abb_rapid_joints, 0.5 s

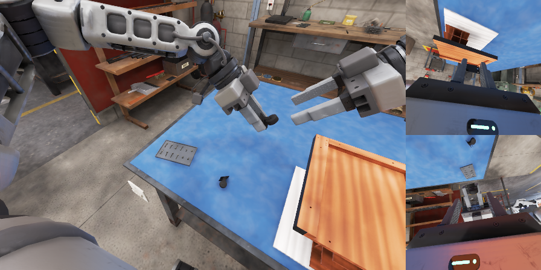R joints 85 45 -66 105 -67 71 -30, 427 -48 1095, 0 71 -71, -100 0 0, 59. L joints 110 40 -111 104 -45 42 134, 435 13 1036, 0 -71 -71, 100 0 0, 29. Torso joints 404. Base. Head 22 45. Camera 116 30 1279, 66 26 -71, 37 -93 0
T_ROB_R: MoveAbsJ [84.5,44.7,-66.2,105.1,-66.5,71.0,-29.9], vmax, fine, tool0;
T_ROB_R: g_MoveTo 59.2;
T_ROB_L: MoveAbsJ [110.3,39.6,-110.8,104.3,-45.4,42.5,134.1], vmax, fine, tool0;
T_ROB_L: g_MoveTo 29.4;
Set_torso [403.5];
Set_base [0.0,0.0,0.0];
Set_head [21.8,44.9];

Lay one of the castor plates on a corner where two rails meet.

T_ROB_R: MoveAbsJ [82.6,42.3,-68.2,106.0,-70.1,67.6,-28.4], vmax, fine, tool0;
T_ROB_R: g_MoveTo 36.6;
T_ROB_L: g_MoveTo 0.4;
